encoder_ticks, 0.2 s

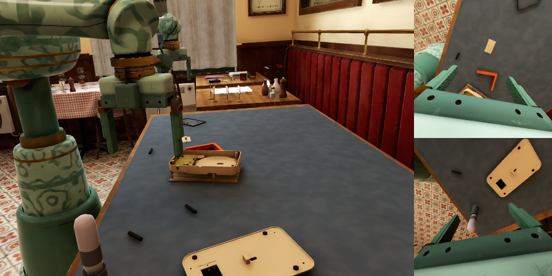R joints 12 43 -19 85 76 -102 -33, 380 -416 283, 0 1 -100, 97 -26 0, 110. L joints 11 41 -16 85 75 -104 -34, 381 416 285, 0 0 -100, 97 26 0, 110. Torso joints 644. Base. Camera 482 -943 465, 1 95 -31, 100 -3 -6
2182,2536,1829,3014,2914,888,1673,110,2171,2514,1865,3016,2898,865,1666,110,644,0,0,2048

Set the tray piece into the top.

2182,2535,1827,3018,2914,885,1679,110,2172,2515,1866,3011,2898,868,1660,110,644,0,-31,2048
